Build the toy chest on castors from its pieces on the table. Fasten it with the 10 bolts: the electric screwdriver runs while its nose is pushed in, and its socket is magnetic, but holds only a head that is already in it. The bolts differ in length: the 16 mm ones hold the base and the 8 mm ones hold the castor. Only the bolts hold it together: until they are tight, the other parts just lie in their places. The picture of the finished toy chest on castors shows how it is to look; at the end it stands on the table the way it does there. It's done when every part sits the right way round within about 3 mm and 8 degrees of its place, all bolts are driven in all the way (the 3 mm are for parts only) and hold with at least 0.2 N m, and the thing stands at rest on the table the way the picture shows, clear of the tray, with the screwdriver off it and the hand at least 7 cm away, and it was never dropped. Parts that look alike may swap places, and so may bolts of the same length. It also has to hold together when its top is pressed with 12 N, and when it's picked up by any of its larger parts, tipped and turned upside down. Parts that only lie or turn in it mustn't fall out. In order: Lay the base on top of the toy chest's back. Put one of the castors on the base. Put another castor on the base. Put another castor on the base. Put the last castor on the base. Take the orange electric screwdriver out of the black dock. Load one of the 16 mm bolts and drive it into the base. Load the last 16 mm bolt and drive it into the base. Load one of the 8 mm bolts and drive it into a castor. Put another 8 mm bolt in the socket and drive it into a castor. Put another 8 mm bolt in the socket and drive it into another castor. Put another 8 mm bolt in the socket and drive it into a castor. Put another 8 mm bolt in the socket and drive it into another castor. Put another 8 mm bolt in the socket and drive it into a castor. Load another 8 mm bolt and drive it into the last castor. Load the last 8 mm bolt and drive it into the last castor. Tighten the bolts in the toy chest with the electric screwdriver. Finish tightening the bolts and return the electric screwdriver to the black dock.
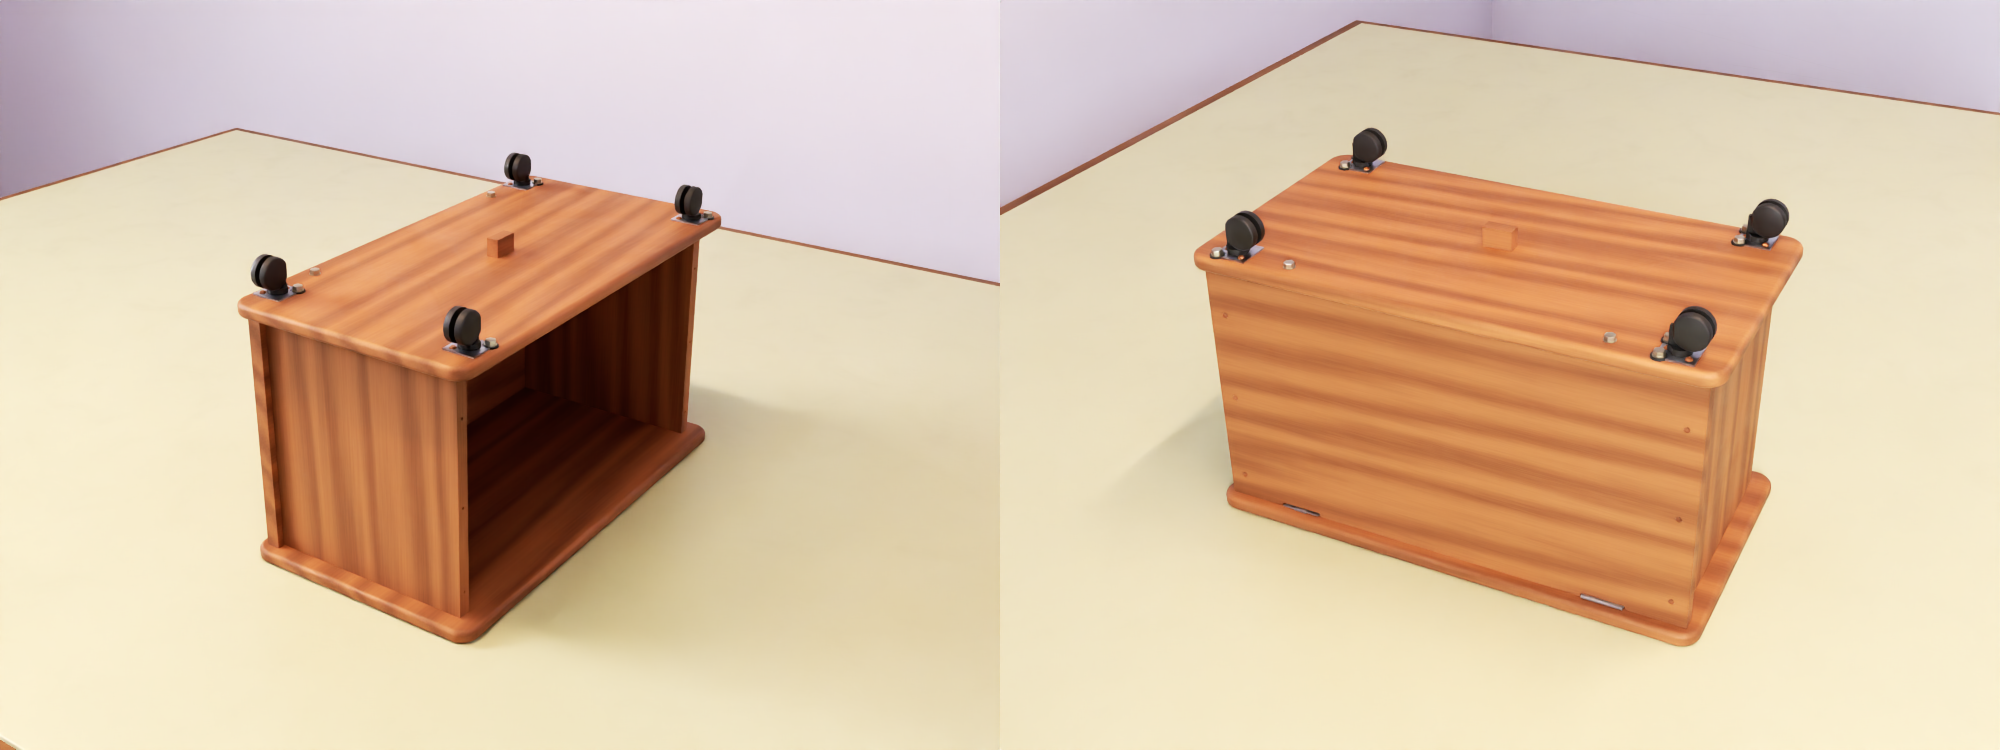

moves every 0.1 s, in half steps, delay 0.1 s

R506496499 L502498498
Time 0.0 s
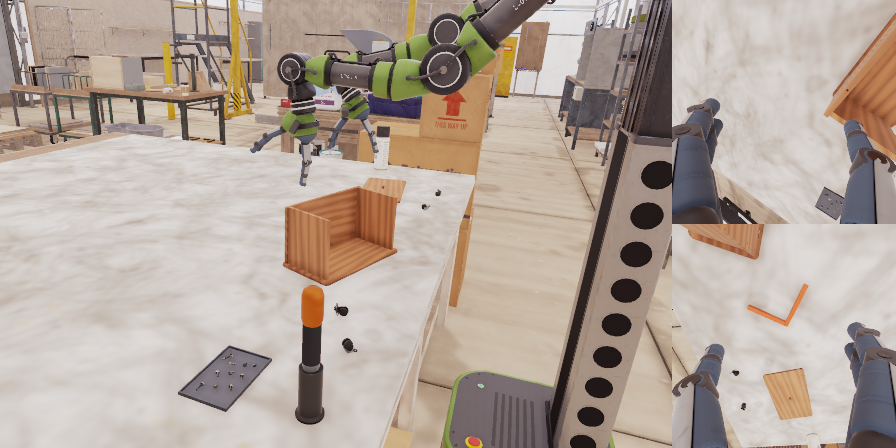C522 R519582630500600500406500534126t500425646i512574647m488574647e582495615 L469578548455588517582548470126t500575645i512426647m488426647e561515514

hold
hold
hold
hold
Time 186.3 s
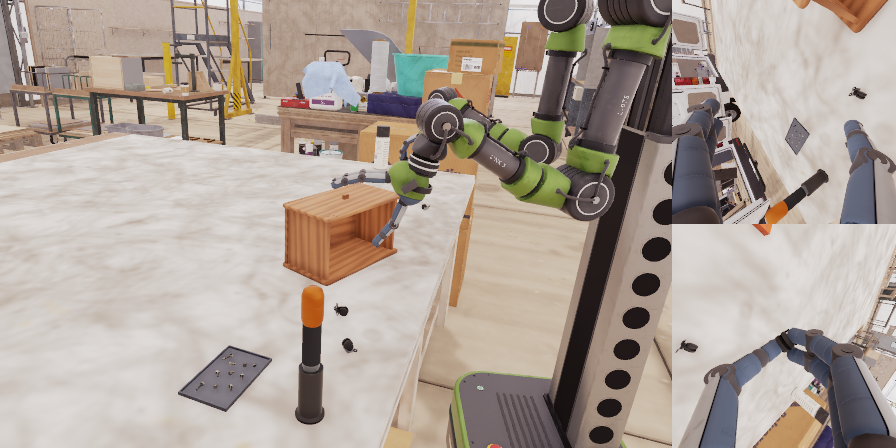C522 R566596661438570536434429525004t500489644i512512647m488510646e655573597 L516585480420559510559581493126t500575645i512426647m488426647e629572487

R431454395455534534500
R429460394450532529500
R427464392444532524500
R428464390442530515500
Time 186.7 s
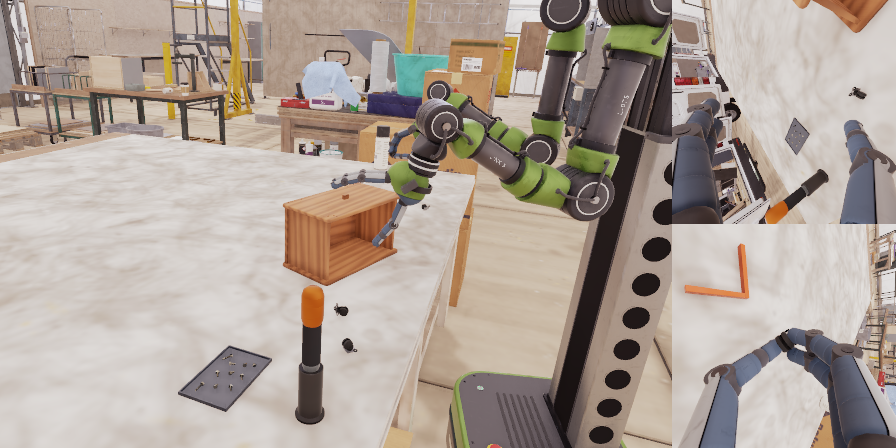C522 R554588643432566532456429555004t500489644i512512647m488510646e655573597 L516585480420559510559581493126t500575645i512426647m488426647e629572487

R430464389441528509500
R432462387443522501500
R435464383447518498500
R439468382453514493500
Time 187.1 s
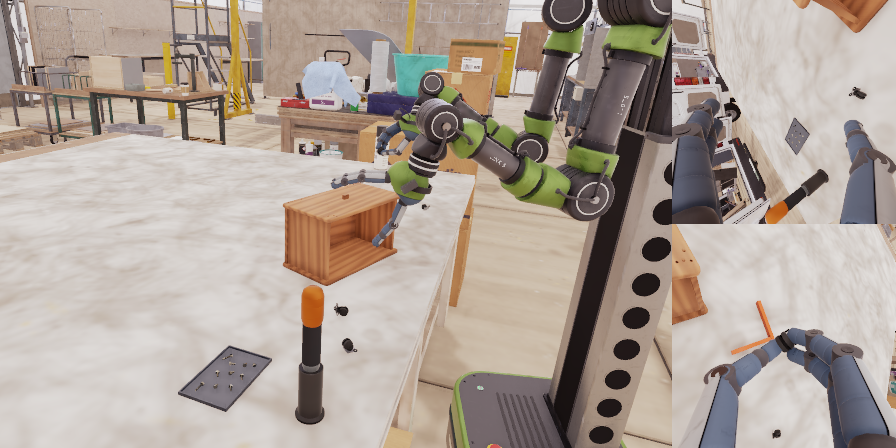C522 R541582624433571520471449581004t500489644i512512647m488510646e648572600 L516585480420559510559581493126t500575645i512426647m488426647e629572487

R443474385458510488500
R445480385464506485500
R443482385469502482500
R444486381476500479500
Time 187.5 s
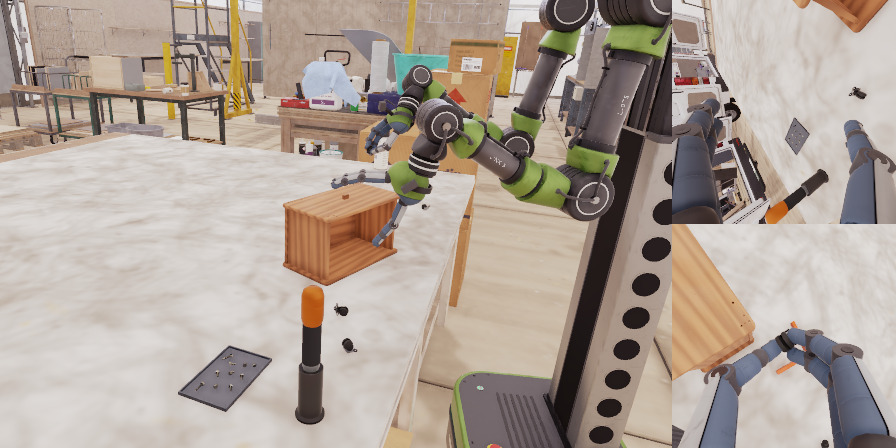C522 R531578604439579507474472592004t500489644i512512647m488510646e637571602 L516585480420559510559581493126t500575645i512426647m488426647e629572487

R444488379480498476500
R449490376487496475500
R453490375491494474500
R457490374495494473500
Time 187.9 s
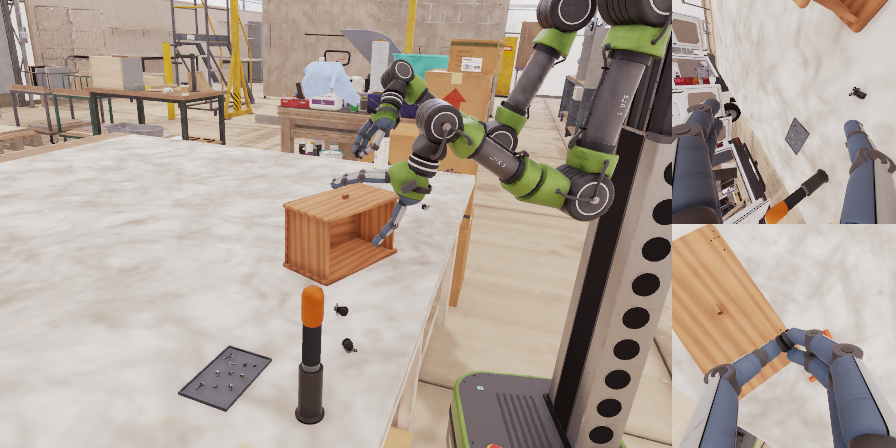C522 R522577583451587497470486594004t500490644i512512647m488510646e622567599 L516585480420559510559581493126t500575645i512426647m488426647e629572487

R459492374499494471500 L502498500
R461494374502494468500
R461496374505494466500i500495498
R464502373506496467500
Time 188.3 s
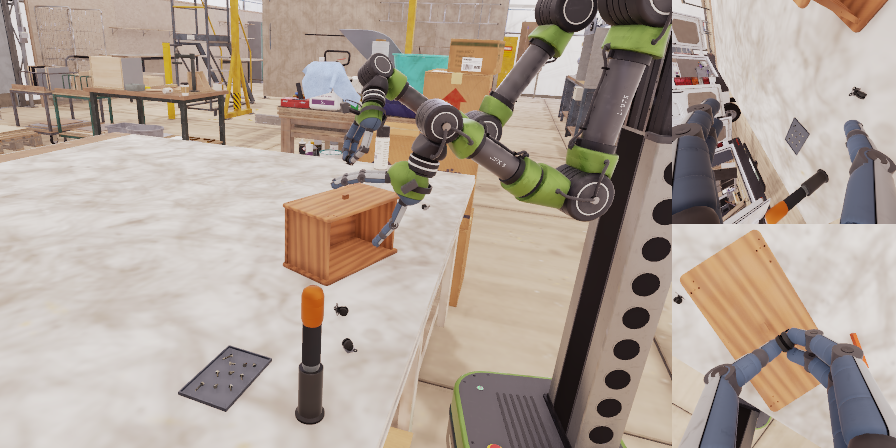C522 R514576561468595496465492593004t500490644i512512646m488510646e606559592 L516585480420559510559581493126t500575645i512426647m488426647e629572487

R466508371508498471500
R473514368507502477500
R479518368503508482500
R485522369502512488500m500500501
